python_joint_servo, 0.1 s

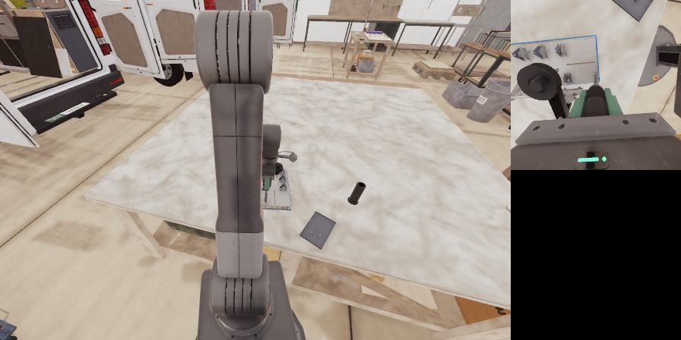R joints 10 30 103 1 47 -89, 441 -129 161, 0 0 -100, -98 18 0, 32. Torso joints 449. Base. Camera -87 -11 735, 73 -10 -68, -13 -99 0
arm.servo_j([0.166, 0.515, 1.805, 0.009, 0.825, -1.561])
arm.gripper.move(0.032)
torso.move(0.449)
base.move(0.000, 0.000, 0.000)

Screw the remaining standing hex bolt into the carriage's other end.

arm.servo_j([0.168, 0.516, 1.806, 0.016, 0.819, -1.567])
arm.gripper.move(0.000)
